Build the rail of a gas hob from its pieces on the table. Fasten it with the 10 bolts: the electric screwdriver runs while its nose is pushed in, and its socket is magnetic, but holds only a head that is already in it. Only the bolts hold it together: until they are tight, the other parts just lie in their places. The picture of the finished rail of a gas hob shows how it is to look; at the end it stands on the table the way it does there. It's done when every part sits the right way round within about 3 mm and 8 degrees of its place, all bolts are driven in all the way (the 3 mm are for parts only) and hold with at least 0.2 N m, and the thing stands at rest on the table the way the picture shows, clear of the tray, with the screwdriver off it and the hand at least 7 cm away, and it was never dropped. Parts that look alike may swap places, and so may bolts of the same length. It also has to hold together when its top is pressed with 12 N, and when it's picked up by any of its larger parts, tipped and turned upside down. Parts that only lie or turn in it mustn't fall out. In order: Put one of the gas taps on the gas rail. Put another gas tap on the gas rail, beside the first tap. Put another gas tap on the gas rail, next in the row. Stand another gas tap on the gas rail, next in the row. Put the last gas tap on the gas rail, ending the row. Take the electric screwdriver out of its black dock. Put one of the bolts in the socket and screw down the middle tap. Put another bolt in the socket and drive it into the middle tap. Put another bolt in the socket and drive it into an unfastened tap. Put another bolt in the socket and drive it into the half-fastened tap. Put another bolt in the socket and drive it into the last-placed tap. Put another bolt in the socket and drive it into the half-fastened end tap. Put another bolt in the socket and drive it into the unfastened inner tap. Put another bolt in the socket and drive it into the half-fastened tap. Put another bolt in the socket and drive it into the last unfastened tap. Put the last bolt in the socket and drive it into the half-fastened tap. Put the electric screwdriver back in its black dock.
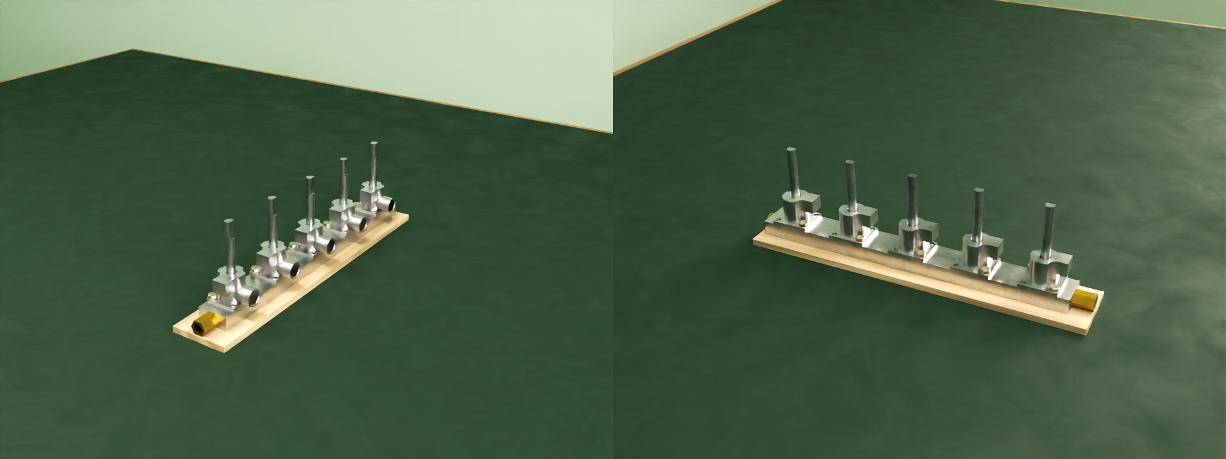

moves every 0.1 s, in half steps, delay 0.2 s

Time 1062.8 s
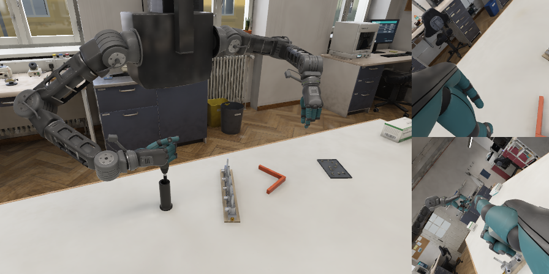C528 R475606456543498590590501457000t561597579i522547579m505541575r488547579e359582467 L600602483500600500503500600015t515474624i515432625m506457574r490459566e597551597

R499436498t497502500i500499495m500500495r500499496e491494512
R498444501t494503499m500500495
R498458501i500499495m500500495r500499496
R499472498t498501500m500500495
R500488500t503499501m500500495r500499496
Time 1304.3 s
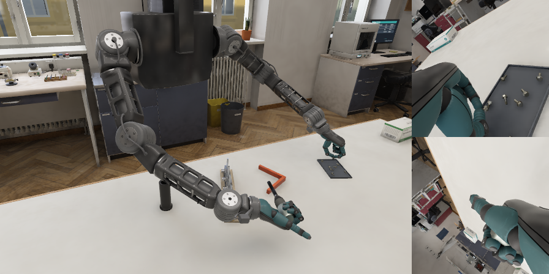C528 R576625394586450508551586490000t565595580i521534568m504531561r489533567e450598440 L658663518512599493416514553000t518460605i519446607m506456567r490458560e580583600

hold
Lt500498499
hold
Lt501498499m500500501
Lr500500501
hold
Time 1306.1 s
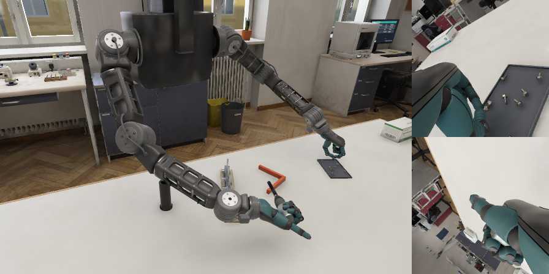C528 R576625394586450508551586490000t565595580i521534568m504531561r489533567e450598440 L657663518511599493416513552000t518460606i519446608m506456568r490458561e579584600

L457490469499494510500
L449486460497494511500
L440486452496492514500
L430486443496490514500
L423482438496490514500
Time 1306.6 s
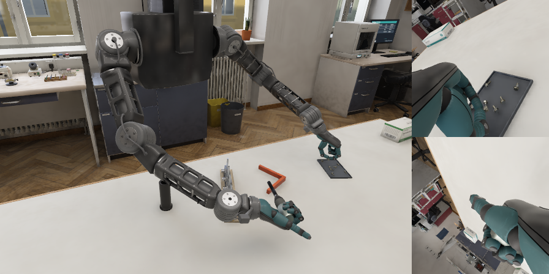C528 R576625394586450508551586490000t565595580i521534568m504531561r489533567e450598440 L646661510503600491412507548000t518460606i519446608m506456568r490458561e576588599

L418478439495490512500e482530480
L419480440494488510500
L420484442494488510500
L419486443493488508500
L417486444492488507500
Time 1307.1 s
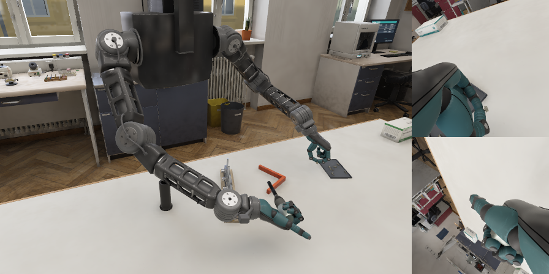C528 R576625394586450508551586490000t565595580i521534568m504531561r489533567e450598440 L622655492493599486407498537000t518460606i519446608m506456568r490458561e570597593

L417484444491488505500e461538469
L416482442490488503500
L418480441488488503500
L418482441487488501500
L415484445486488499500e449532465
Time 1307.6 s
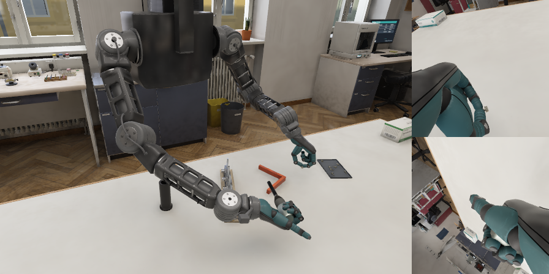C528 R576625394586450508551586490000t565595580i521534568m504531561r489533567e450598440 L602651478491597478404497527000t518460606i519446608m506456568r490458561e558608584

L412486447484488500500
L414486448481488499500
L418486446481488499500e439524466
L425488446481488499500
L434490446483490498500e454514464
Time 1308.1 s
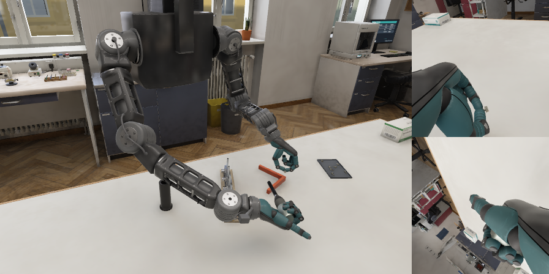C528 R576625394586450508551586490000t565595580i521534568m504531561r489533567e450598440 L579647463494592462401501516000t518460606i519446608m506456568r490458561e543616575

L446492450486492499500e478508466
L459492457488494500500e502504471
L472494468491496501500e507504475
L483494475494498501500e513502479
L492498482e521500484
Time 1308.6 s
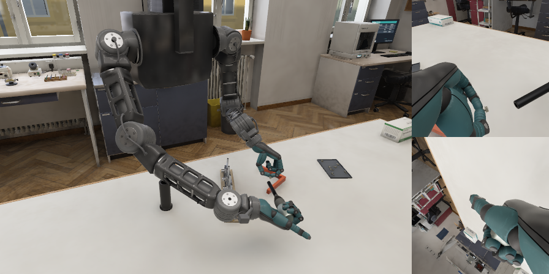C528 R576625394586450508551586490000t565595580i521534568m504531561r489533567e450598440 L563644449499586449400503508000t518460606i519446608m506456568r490458561e537618566

L497500488e523496487
L500500493
L499500498500500500500t500499500
hold
hold
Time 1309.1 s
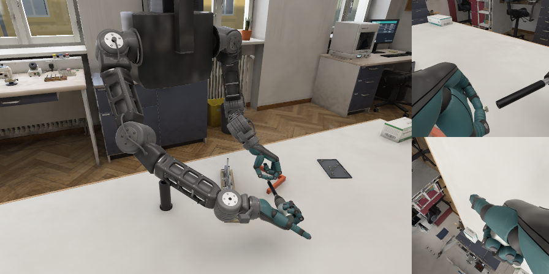C528 R576625394586450508551586490000t565595580i521534568m504531561r489533567e450598440 L562643446499585448400503507000t518460606i519446608m506456568r490458561e541618564

Lt500498499
hold
hold
Li501502498
hold
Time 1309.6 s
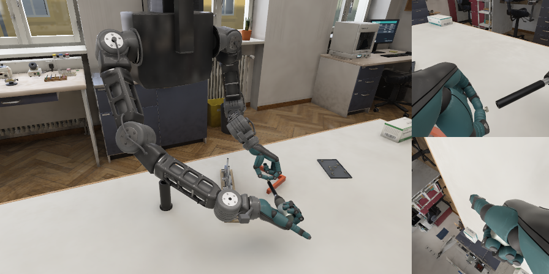C528 R576625394586450508551586490000t565595580i521534568m504531561r489533567e450598440 L562643446499585448400503507000t518460606i519446608m506456568r490458561e541618564

Li500502499
hold
hold
hold
hold
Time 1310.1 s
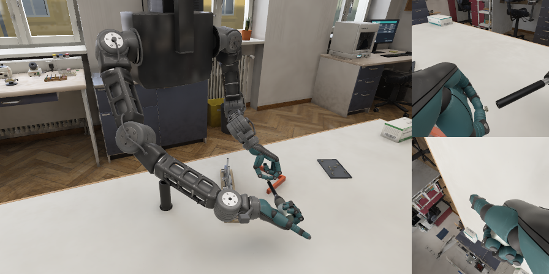C528 R576625394586450508551586490000t565595580i521534568m504531561r489533567e450598440 L562643446499585448400503507000t518460606i519446608m506456568r490458561e541618564

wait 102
L500500500499500498500
L499498498498500497500
L496496498496500493500
L494494494494498490500
L493494492494498490500
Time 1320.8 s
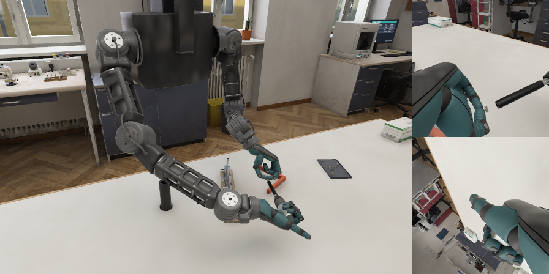C528 R576625394586450508551586490000t565595580i521534568m504531561r489533567e450598440 L562643446502584446400507507000t518460606i519446608m506456568r490458561e540618564

L495496491496500493500
L498496492497500495500
L501496495
L502498496
hold
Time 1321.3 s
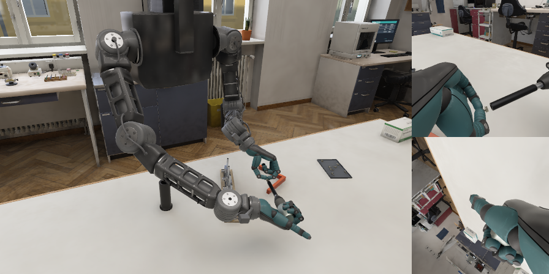C528 R576625394586450508551586490000t565595580i521534568m504531561r489533567e450598440 L561642444507582444401512506000t518460606i519446608m506456568r490458561e539618563

hold
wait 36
Lt500496498
L499498498499500498500i500503499m500500498r500500498
L499500498500500496500
L499500498501500490500m500500497r500499498
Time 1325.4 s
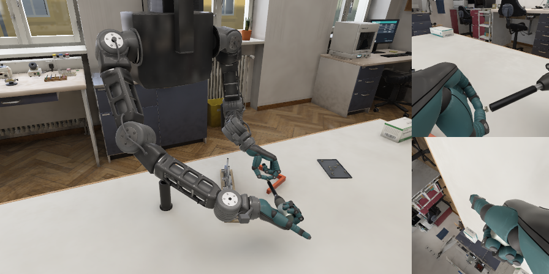C528 R576625394586450508551586490000t565595580i521534568m504531561r489533567e450598440 L561642444507582444401512506000t518460606i519446608m506456568r490458561e540618563

L498500497500498488500i501503498r500499498
L499498494499498491500
L500498493500500493500
L501500495
L501502497
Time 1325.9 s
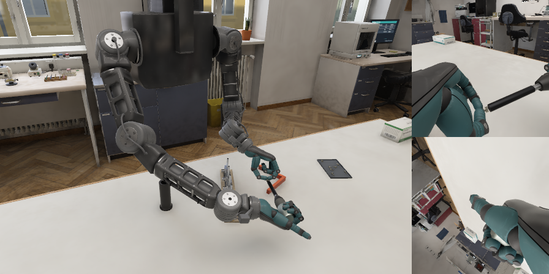C528 R576625394586450508550586490000t565595580i521534568m504531561r489533567e450598440 L561641443514582444402520505000t518459606i519446608m506456565r490457557e539618562

L501504497
L503504498
L503504498e508500498
L504504500500498500500
L502502499503496501500e509498492
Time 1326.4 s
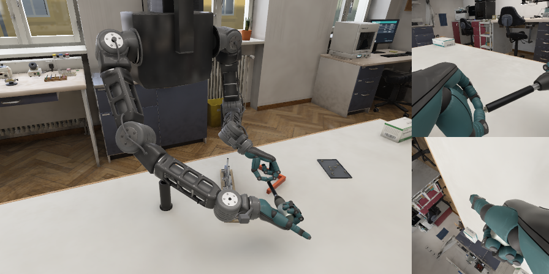C528 R576625394586450508551586490000t565595580i521534568m504531561r489533567e450598440 L562642442515582444402521505000t518459606i519446608m506456565r490458557e540618561

L501500497508494502500e514498480
L501498497514488504500t501496497e514498464
L499496498518482503500e514498453
L496492498520482502500e508498447
L498494497519484505500
